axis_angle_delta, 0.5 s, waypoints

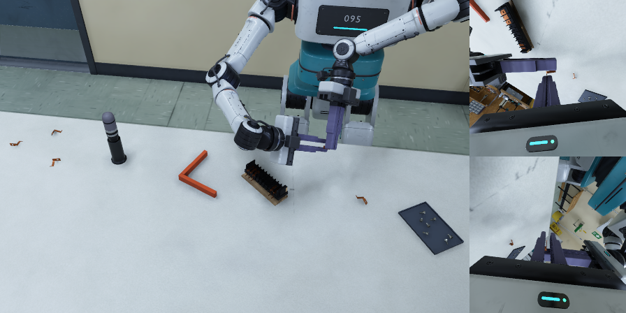R 462 -56 115, -44 79 -43, -65 6 76, 12. L 489 -36 144, 66 -5 -75, -50 71 -50, 1. Base. Camera 1391 -180 961, -70 -10 -70, -14 99 0

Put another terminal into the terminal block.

right position: 0.0 0.0 0.0; gripper: 0.0
left position: 0.0 0.0 0.0; gripper: 1.2
